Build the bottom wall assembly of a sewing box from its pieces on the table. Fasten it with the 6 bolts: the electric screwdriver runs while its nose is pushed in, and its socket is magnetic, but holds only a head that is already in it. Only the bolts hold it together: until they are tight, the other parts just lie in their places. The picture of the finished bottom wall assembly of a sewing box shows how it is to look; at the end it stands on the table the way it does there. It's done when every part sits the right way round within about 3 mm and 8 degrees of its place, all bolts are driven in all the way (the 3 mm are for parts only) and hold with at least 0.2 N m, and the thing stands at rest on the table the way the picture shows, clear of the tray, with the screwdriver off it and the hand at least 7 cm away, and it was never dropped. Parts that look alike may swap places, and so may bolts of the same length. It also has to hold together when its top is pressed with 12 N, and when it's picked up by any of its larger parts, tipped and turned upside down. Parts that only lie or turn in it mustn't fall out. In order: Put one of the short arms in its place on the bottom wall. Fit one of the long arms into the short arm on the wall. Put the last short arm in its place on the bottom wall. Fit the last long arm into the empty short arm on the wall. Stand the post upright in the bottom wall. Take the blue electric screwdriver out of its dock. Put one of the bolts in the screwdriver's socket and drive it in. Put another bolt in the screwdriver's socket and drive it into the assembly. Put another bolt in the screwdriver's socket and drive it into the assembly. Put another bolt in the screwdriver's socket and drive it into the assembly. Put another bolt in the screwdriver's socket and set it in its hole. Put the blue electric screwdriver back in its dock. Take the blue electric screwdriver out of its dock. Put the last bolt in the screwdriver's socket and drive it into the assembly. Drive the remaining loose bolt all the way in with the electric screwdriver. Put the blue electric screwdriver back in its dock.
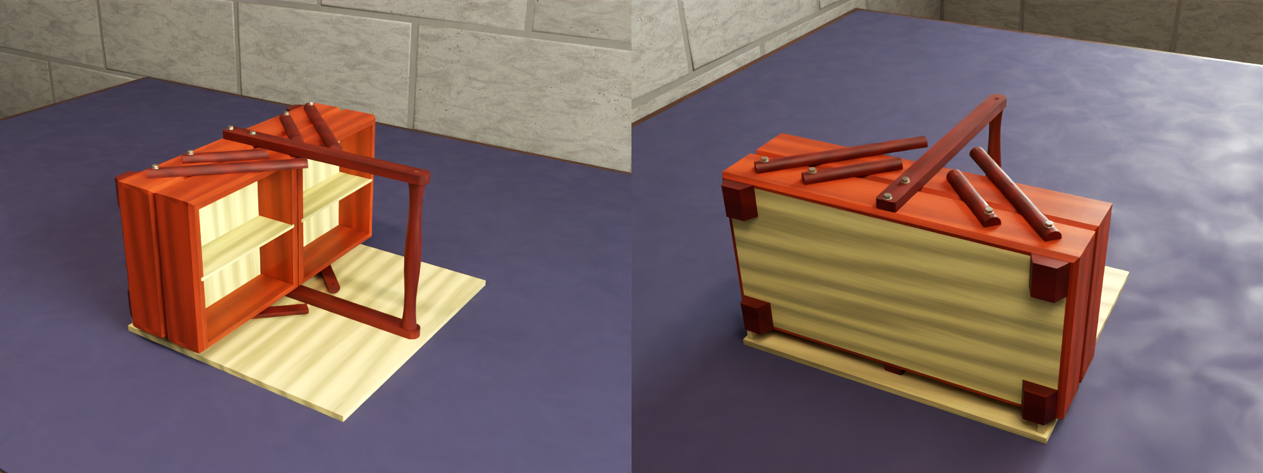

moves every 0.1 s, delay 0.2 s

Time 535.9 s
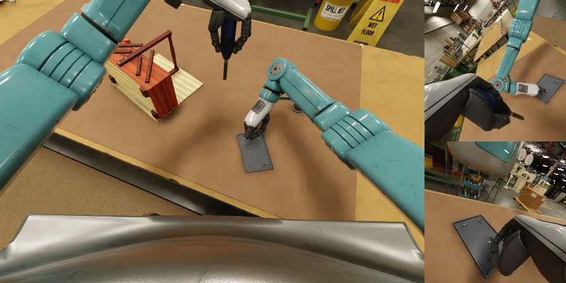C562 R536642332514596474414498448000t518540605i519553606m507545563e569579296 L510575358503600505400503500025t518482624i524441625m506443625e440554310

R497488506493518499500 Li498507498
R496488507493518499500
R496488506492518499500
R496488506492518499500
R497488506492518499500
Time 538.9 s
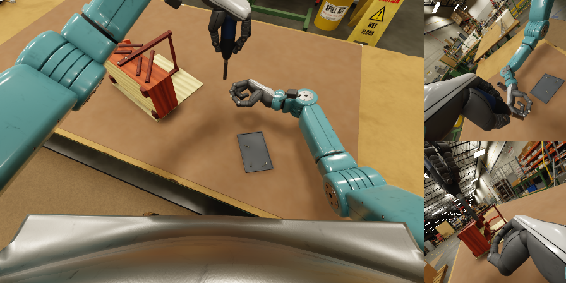C562 R512617353405515473472498596000t518540605i519553606m507545563e570600273 L510575358503600505400503500025t518482624i524441625m506443625e440554310

R489500506496511515500 L500500500
R489500506497510514500i501495497 L500501500
R492501504498507510500t501506497 L499506500
R496500502499504506500 L499513499
L498518499e494508498
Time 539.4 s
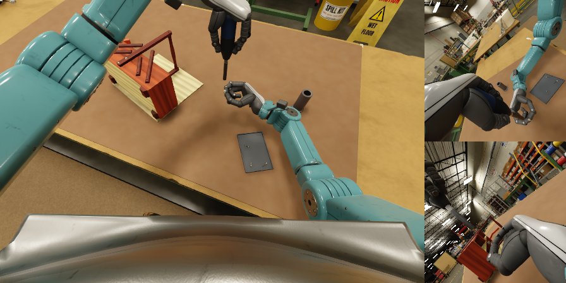C562 R506617357401488491491499600000t518540606i519552607m507545563e559602270 L510575358503600505400503500025t518482624i525442625m506443625e440555310

L498518500
R500500500 L498512500t501485497
hold
hold
R500499500
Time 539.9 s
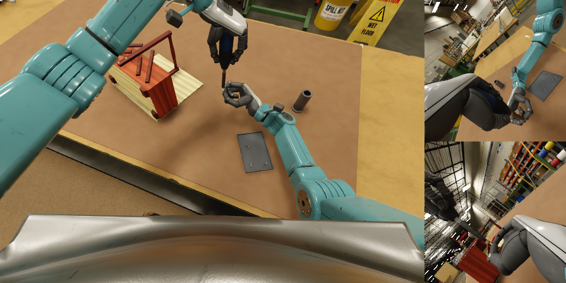C562 R505616358401485493493500600000t518540605i519553607m507545563e558602270 L509583358503600505400503500025t518482624i525442625m506443625e438558309

hold
hold
hold
hold
hold
Lt500485498
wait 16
L500501500
L501505501
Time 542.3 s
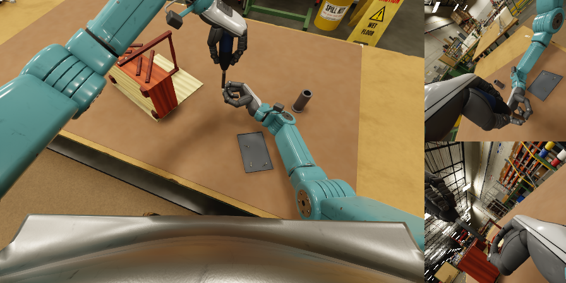C562 R505616358401485493493499600000t518540605i519553607m507545563e558602270 L509583358503600505400503500025t519482625i525441625m506443625e438558309

L501506501
hold
hold
hold
hold
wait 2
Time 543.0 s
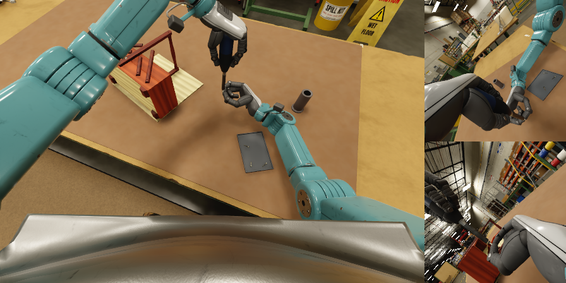C562 R505616358401485493493499600000t518540605i519553607m507545563e558602270 L509585358503600505400503500025t519482625i525441625m506443625e438559309

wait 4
Lt499485497
hold
Lm500508496
hold
hold
hold
Lm499509495
hold
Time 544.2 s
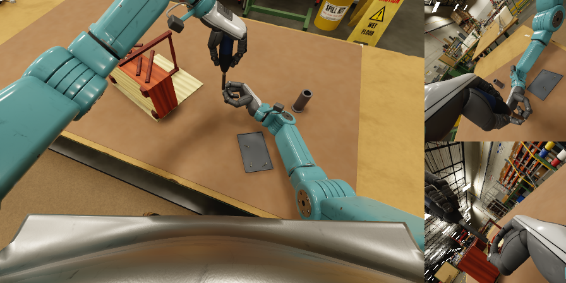C562 R505616358401485493493499600000t518540605i519553607m507545563e558602270 L509585358503600505400503500025t518482624i525442625m506443625e438559309

hold
Lt500485498
Lm500508496
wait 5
L500499500
L500500502
L501500502
L501500501
L500500500
L498500500
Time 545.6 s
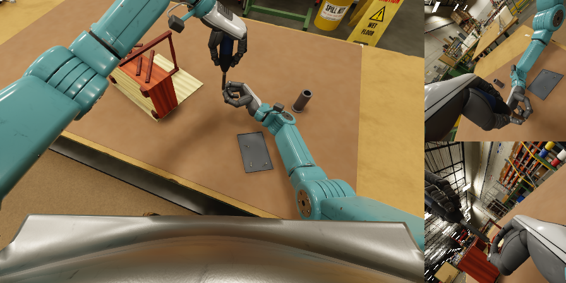C562 R505616358401485493493499600000t518540605i519553607m507545563e558602270 L509586359503600505400503500025t518482625i525441625m506443625e439559309

L497500499
L498500498
L500500497
L501500498t501485497
L502500499
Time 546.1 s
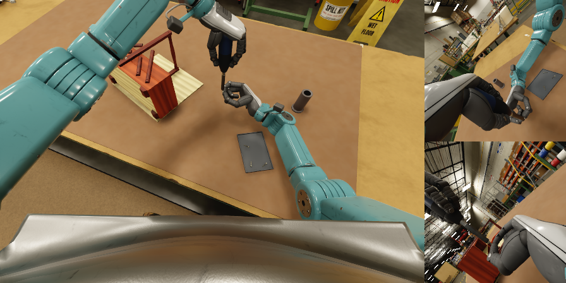C562 R505616358401485493493500600000t518540605i519553607m507545563e558602270 L509586358503600505400503500025t518482625i525442625m506443625e438559309

L502500501
hold
L500499501
L499499501
hold
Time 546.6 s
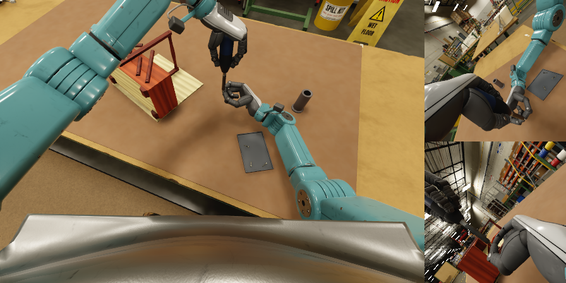C562 R505616358401485493493500600000t518540605i519553607m507545563e558602270 L509586359503600505400503500025t519482624i525441625m506443625e439559309

L499499500
L499499499
hold
L501500499
hold
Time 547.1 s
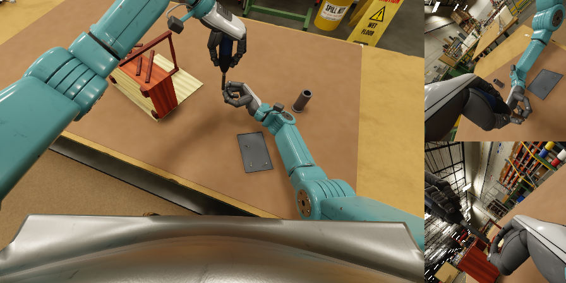C562 R505616358401485493493499600000t518540605i519553607m507545563e558602270 L509586359503600505400503500025t519482624i525441625m506443625e438559309

hold
hold
hold
L500500500500497500500
L500500501500490500500
L499499501500484500500t500485497
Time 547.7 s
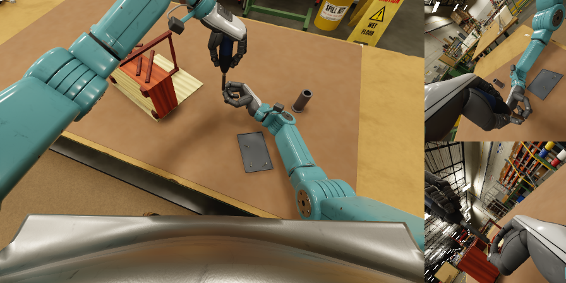C562 R505616358401485493493499600000t518540605i519553607m507545563e558602270 L509586359503600505400503499025t519482624i525441625m506443625e438560309

L499499501500481500500
L499500501500480500500
L500500501500480500500
L499499501500480500500
L499499501500480500500
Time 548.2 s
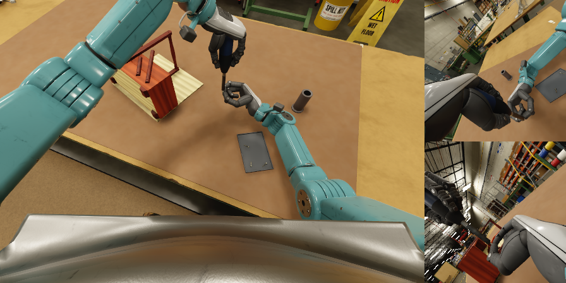C562 R505616358401485493493499600000t518540605i519553607m507545563e558602270 L509586359501600506406502466025t519482624i525441625m506443625e434563307

L499500500500481500500
L499500500500481500500
L499500501500480500500
L499500501500480500500
L499500500500481501500
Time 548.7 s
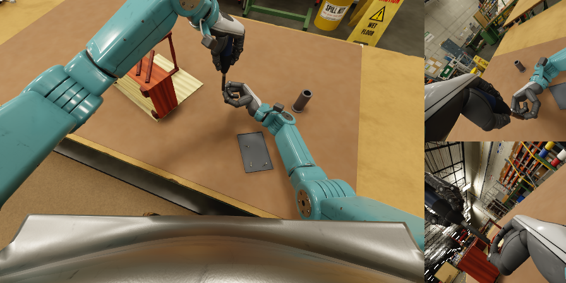C562 R505616358401485493493499600000t518540605i519553607m507545563e558602270 L508587360499600505422503438025t519482624i525441625m506443625e433565306

L499499500500481501500
L499499500500480500500
L499500500500480500500i498507497
L500500500500484500500
L500500500500491501500t499486498
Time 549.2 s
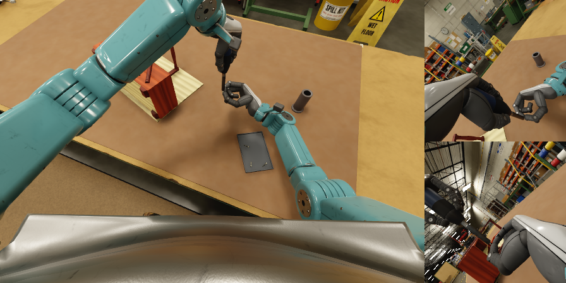C562 R505616358401485493493499600000t518540605i519553607m507545563e558602270 L507587360497600504452502412025t519482624i525441625m506443625e437567306

hold
L500499500
hold
hold
hold
hold
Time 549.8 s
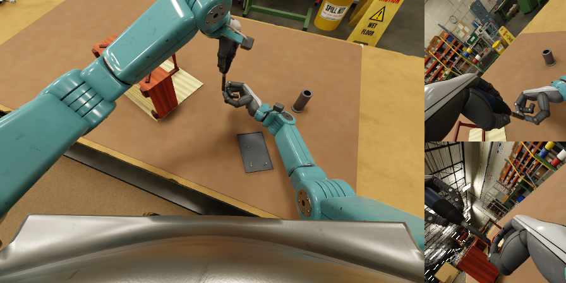C562 R505616358401485493493499600000t518540605i519553607m507545563e558602270 L507587360496600504459502409025t518482624i524441625m506443625e439567306

hold
Le527529483
hold
R500501499499500500500
hold
L499499500
hold
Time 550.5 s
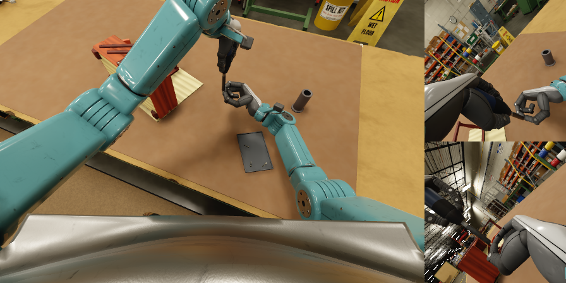C562 R505616358401485493493500600000t518540606i519553607m507545563e558602270 L507587360496600504459502409025t518482624i524441625m506443625e445574302

L500498500
hold
L500498500t500485498
hold
hold
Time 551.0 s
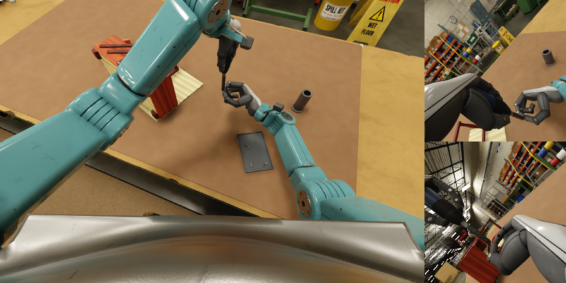C562 R505616358401485493493500600000t518540606i519553607m507545563e558602270 L507587360496600504459502409025t518482624i524441625m506443625e446574302

L500498500m499509495
hold
hold
hold
Lm500508496
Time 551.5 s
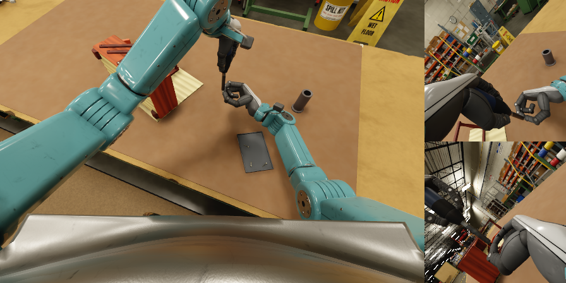C562 R505616358401485493493500600000t519540606i519553607m507545563e558602270 L507586360496600504459502409025t518482625i524441625m506443625e446574302

hold
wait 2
Le507505496
Lm499509495
hold
hold
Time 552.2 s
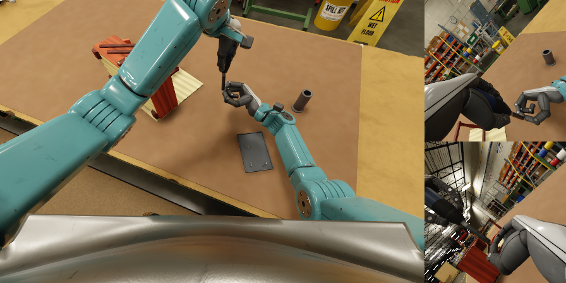C562 R505616358401485493493500600000t519540606i519553607m507545563e558602270 L507586360496600504459502409025t518482625i524441625m506443625e447575301

Lm500508496
hold
hold
hold
hold
Rt500506496
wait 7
Rt500503498i501498499
Rt500499500i500501500
hold
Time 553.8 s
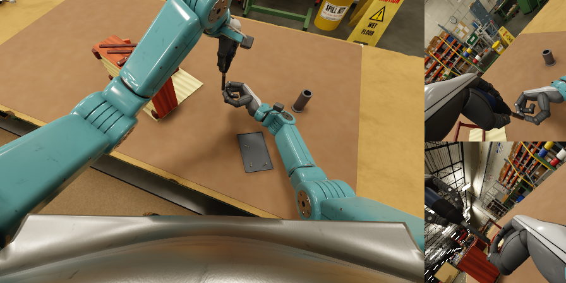C562 R505616358401485493493500600000t519540606i519553607m507545563e558602270 L507586360496600504459502409025t518482625i524441625m505443625e447575301

Rt500498500i499502500 Li499506498
Rt500497500i499502500
Rt500496500i500503500 Lt499486497
Rt499495500i499505500m500499505
Rt499496501i499505501m500499506
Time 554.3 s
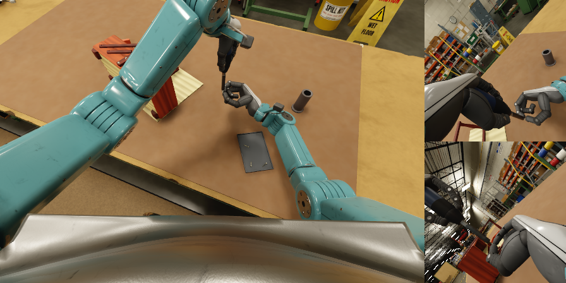C562 R505616358401485493493500600000t519538606i519555607m507545563e558602270 L507586360496600504459502409025t518482625i524441625m505443625e447575301

Rm500500506
Rm500500506
Rm500500502
Rm499500502 L500497500e497496503
Rm499500502 L500494500
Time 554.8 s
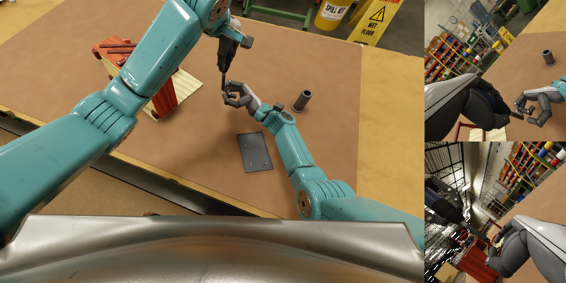C562 R505616358401485493493500600004t518533606i518561608m507544571e558602270 L507586360496600504459502409025t518482624i525441625m505443625e447575301

L500492500e495492505
Rm500500502 L501490499e495490506
L500488500
L500490500e497491505
hold
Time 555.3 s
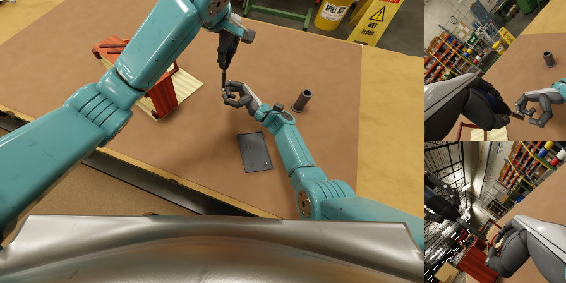C562 R505616358401485493493500600004t518533607i518561608m506543573e558602270 L507583360496600504459502409025t518482624i525441625m505443625e446572303

hold
hold
hold
hold
hold
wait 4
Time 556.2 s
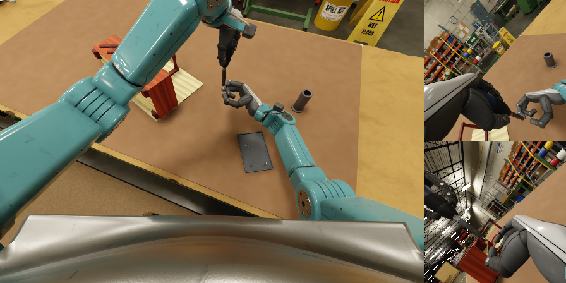C562 R505616358401485493493500600004t518533607i518561608m506543574e558602270 L507581360496600504459502409025t518482624i525441625m505443625e445570304

hold
Lt500486498
hold
hold
hold
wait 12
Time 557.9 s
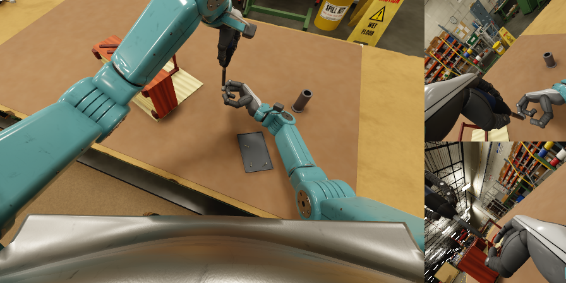C562 R505616358401485493493500600004t518533607i518561608m506543574e558602270 L507581360496600504459502409025t518482624i525441625m505443625e445570304

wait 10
Lm500509495
hold
hold
hold
hold
hold
R501500500 L500498500
R503501499 L496492501e495494504
R507502499 L491484503e488486508
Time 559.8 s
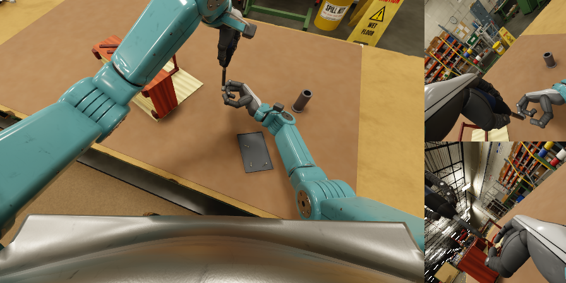C562 R505616358401485493493500600004t518533607i518561608m506543574e558602270 L507581360496600504459502409025t518482624i525441625m506443625e445570304

R515504497 L480477508500499500500e476476512
R524506495501500499500 L468473513500498500500e465468512
R528505494501499496500 L459475516500498499500e460470508
R528501494501498493500 L456480516
R525495495502496489500 L455489517499499500500
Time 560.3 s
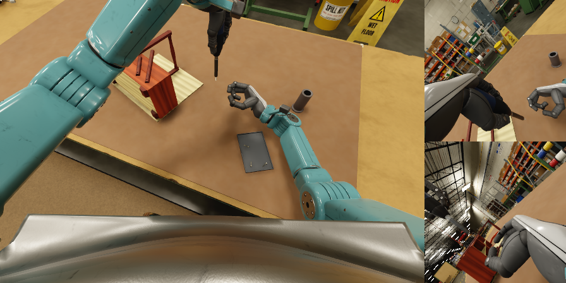C562 R513618356401486493493500600004t518533607i518561608m506543574e563603268 L497572364496600504460502408025t518482624i525441625m506443625e432558309

R523491495504495485500 L455495518499498500500
R522488495504495482500 L454498518500498500500
R521488495504495482500e534494497 L453499518
R520488495504495482500 L453499518
R520488496504494482500 L453500518500499501500
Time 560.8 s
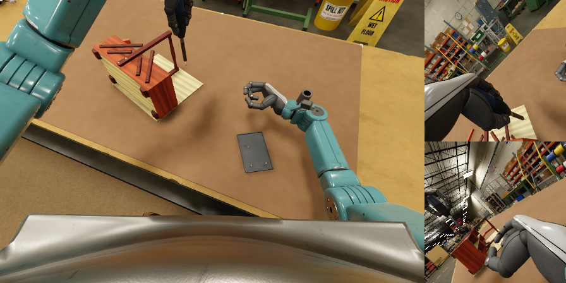C562 R524616354401508487486497599004t518533607i518561608m506543574e575602266 L476568372496600504462502407025t518482624i525441625m506443625e420556307

R520487496504494482500 L453499518500498501500e478493494
R520486495504494483500 L453498518
R520487494504495483500 L453498518500499500500
R520488495504495482500 L454498518
R520489494504494482500 L455500517501499500500
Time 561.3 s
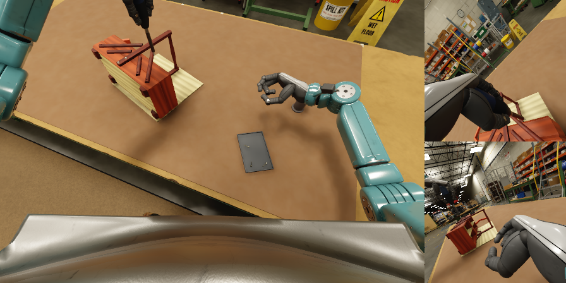C562 R535611351411540479475497597004t518533607i518561608m506543574e591596266 L451568382496600504464502407025t518482624i525441625m506443625e409553304

R520489494504494482500 L456500516501498500500
R519488495505494482500 L461501514
R518488495506494483500 L467500512
R518489494507494484500 L475502510500499501500
R519489494507494484500 L481502508
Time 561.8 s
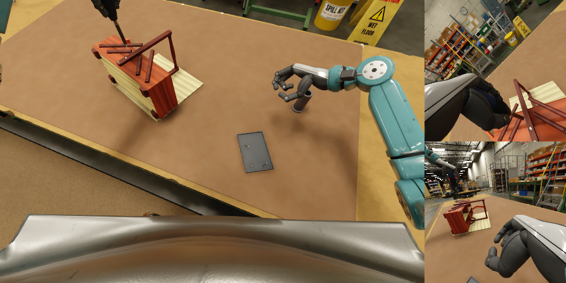C562 R548605348434571476464499593004t518533607i518561608m506543574e604586268 L426568391497600504466503406025t518482624i525441625m506443625e404548303

R518489495508493484500 L485503506
R518489495508493484500 L486503505500499500500
R517489494508494484500 L486504505
R517490493508494484500 L486503506
R517490494508493484500 L486503506
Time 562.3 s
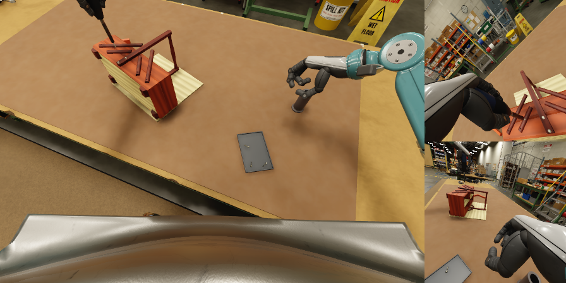C562 R557601346457588480454498589004t518533607i518561608m506543574e610580268 L417570395496600504467502406025t518482624i525441625m506443625e404546304

R517490495507494485500 L487503505
R513493495506495488500 L490503503500499500500
R509495496504497492500 L493501502
R505498498502498496500
L499499501
